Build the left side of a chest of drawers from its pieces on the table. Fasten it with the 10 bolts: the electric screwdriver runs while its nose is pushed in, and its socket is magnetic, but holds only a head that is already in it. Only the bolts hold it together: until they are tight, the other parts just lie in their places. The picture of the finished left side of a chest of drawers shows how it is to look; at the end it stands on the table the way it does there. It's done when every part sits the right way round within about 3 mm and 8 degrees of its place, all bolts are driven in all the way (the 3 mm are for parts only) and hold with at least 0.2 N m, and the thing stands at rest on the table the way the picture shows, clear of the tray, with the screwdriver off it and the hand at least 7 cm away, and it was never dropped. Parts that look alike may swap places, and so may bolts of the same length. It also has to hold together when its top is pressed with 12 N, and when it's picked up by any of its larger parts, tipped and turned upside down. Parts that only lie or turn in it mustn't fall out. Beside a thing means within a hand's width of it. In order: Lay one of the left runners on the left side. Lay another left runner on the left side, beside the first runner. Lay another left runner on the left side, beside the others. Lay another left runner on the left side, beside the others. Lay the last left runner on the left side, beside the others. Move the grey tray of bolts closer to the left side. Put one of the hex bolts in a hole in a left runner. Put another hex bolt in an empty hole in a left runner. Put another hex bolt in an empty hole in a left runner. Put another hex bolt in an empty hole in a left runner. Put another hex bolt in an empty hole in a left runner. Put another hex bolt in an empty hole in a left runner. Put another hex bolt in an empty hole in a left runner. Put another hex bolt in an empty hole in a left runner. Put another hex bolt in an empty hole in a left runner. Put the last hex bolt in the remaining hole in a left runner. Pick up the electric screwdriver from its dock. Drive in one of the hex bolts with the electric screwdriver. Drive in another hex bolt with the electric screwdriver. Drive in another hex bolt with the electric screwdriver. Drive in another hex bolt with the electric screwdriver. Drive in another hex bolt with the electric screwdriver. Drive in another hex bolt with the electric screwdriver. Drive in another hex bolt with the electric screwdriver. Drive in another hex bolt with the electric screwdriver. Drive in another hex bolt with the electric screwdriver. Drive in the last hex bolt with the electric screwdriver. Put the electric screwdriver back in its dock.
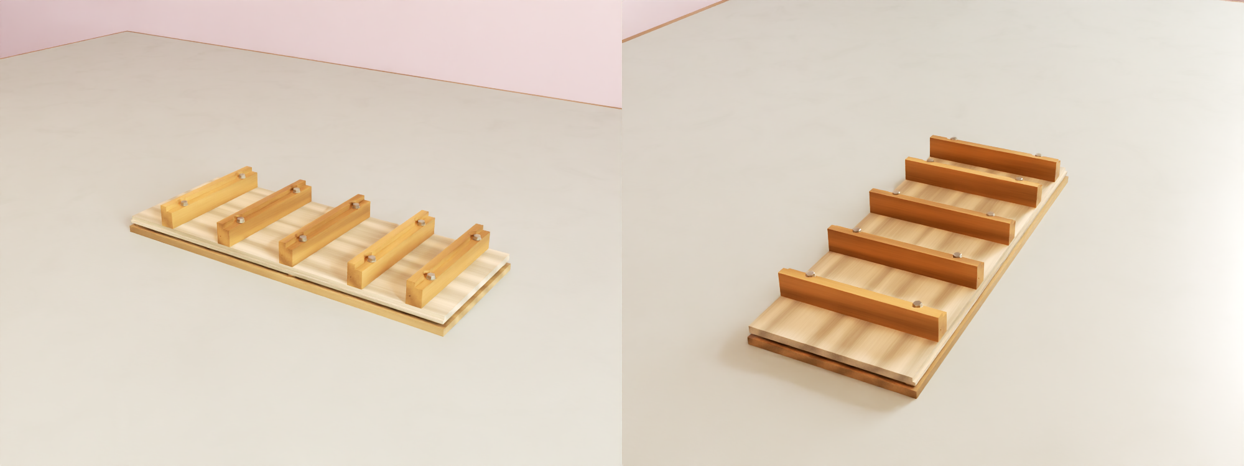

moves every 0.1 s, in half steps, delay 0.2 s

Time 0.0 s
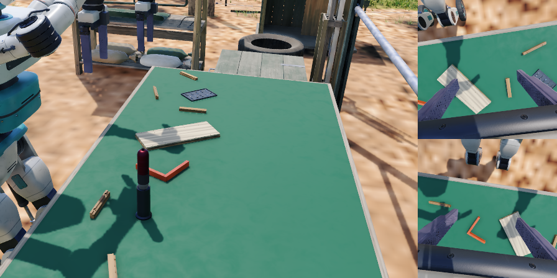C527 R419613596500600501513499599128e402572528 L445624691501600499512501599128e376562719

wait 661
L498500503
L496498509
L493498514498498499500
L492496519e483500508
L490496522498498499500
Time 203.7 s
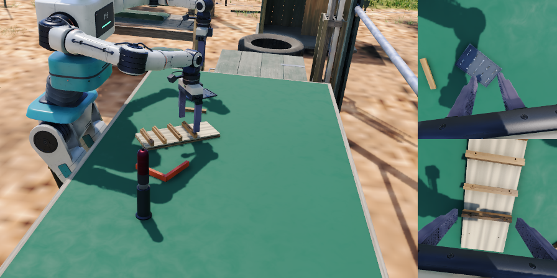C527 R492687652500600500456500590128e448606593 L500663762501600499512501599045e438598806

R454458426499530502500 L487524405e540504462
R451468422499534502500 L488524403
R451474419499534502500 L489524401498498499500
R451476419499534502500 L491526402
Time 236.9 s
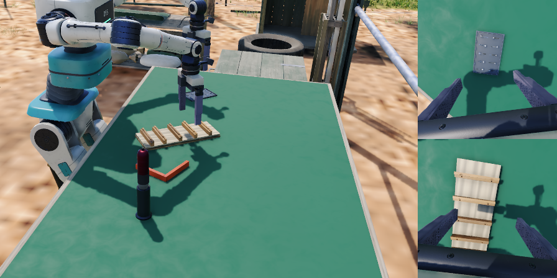C527 R491674639502600500546499411128e443583585 L494665750498600500577501436115e442578800

R440476421e431484434 L518566512499520497500
R437478422 L512556508498512499500
R437478422 L507546504500506500500
R440480424499500504500 L503530499501504498500
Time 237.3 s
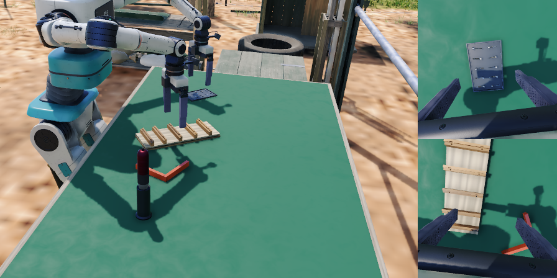C527 R478669621502600500546499411128e429580568 L500682754498600500562501422122e446587799

R444482429 L501518498
R451484436 L502508501
R460484444e437506472
R468488457 L500500500
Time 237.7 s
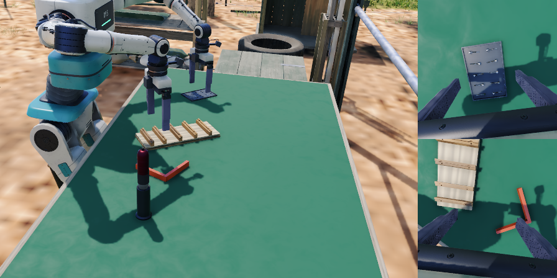C527 R465664605501600501546500411128e410581555 L500690755498600501559501419122e448590797

R476492467
R484496477
R489496483
R494498491
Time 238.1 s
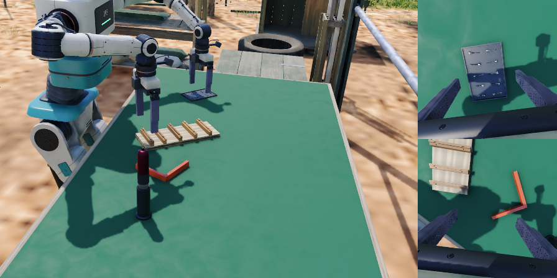C527 R458662595501600500546500411128e398583550 L500690755499600501559501420122e448590797

hold
hold
hold
hold
hold
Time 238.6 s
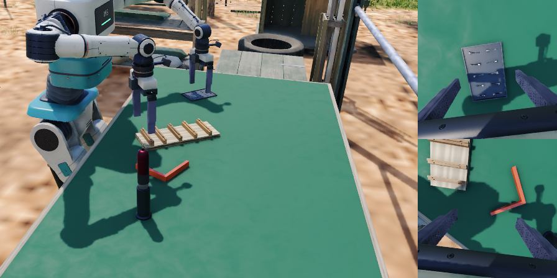C527 R456661592500600500546500411128e395584549 L500690755499600501559501420122e448590797

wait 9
L500502500
L499506502
L499514502500500500492
L498524503
L498532503
L499530502498500499500
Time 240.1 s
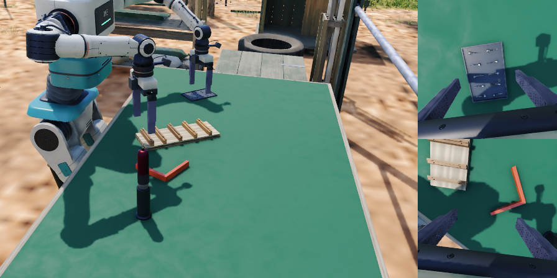C527 R456661592500600500546500411128e396584549 L500692755499600501559501420122e448591797

L502524501
L502518501
L500512500
L500506500
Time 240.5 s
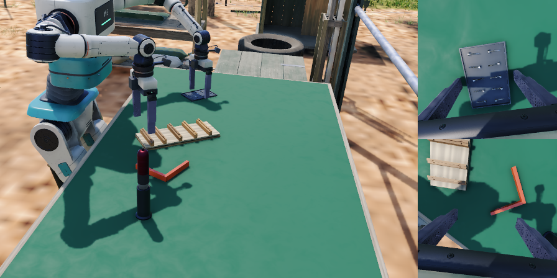C527 R456661592500600500546500411128e396584549 L500698756499600500559500420114e449594797

hold
hold
L500500500500500500474
hold
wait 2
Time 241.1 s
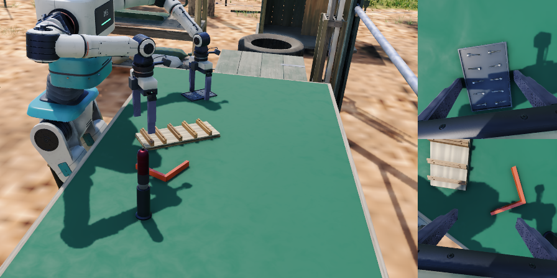C527 R456661592500600500546500411128e396584549 L500700756499600500559500420114e449595796

hold
hold
hold
hold
L500500500500500500490
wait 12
L500494500
L500488500
L500474500
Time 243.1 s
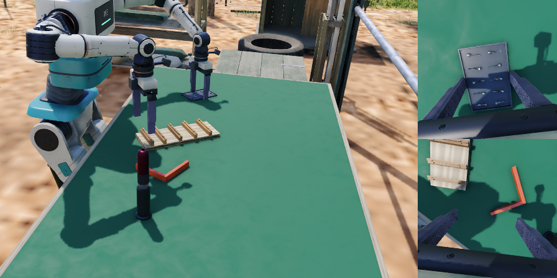C527 R456661592500600500546500411128e396584549 L500700756499600500559500420096e449595796

L501458498
L498444492500504500500
L496444481500510500500e497474501
L493456467500516500500
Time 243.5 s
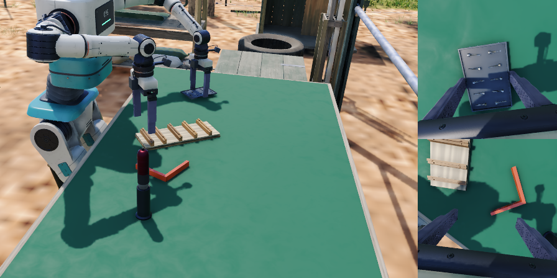C527 R456661592500600500546500411128e396584549 L500696756499600500559501420096e448593798

L490470457500522500500
L491478448500528500500
L488486442500532500500
L487490433500534500500e526492469
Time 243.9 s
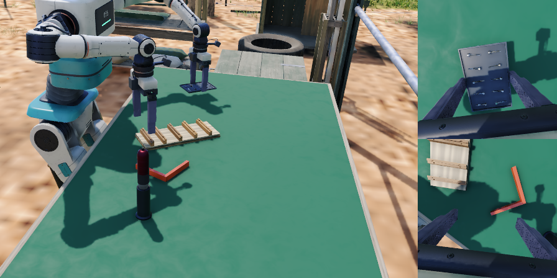C527 R456661592500600500546500411128e396585549 L499687749499600500549501413096e448589797

L487492429498536499500
L486492431498536499500
L482496433500534500500e527496460
L485498437500532500500
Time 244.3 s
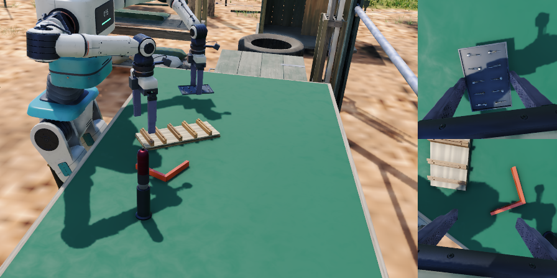C527 R457661592500600500546500411128e396584549 L496686735499600500525501403096e454588790

L487502443499530502500
L490510454499526502500
L491516463498522499500
L495524475498514499500e511510476
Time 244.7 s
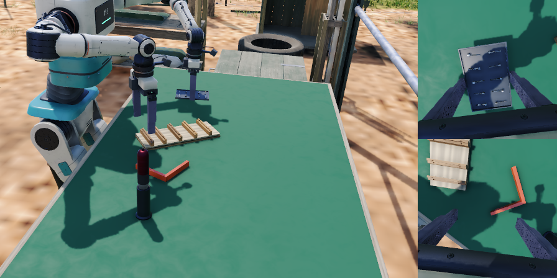C527 R456661592500600500546500411128e396583549 L493687721499600501499501400096e460588781

L496530488
L498530499
L499524502
L499518502
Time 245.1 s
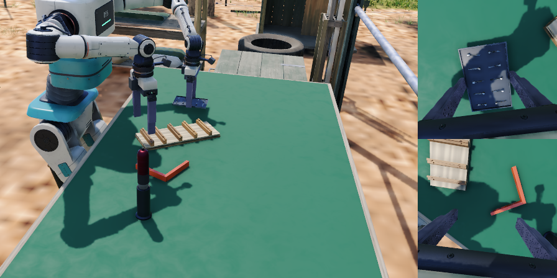C527 R456661592500600500546500411128e395585549 L492694715499600500488500401096e462592776

L498510499
L498504499
L500502500
hold
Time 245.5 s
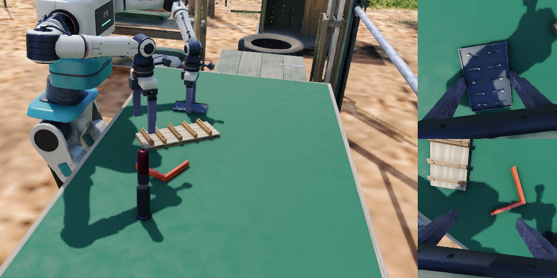C527 R456661592500600500546500411128e395585549 L491699715499600500488500401096e463595775

hold
L499496502500502500500
hold
hold
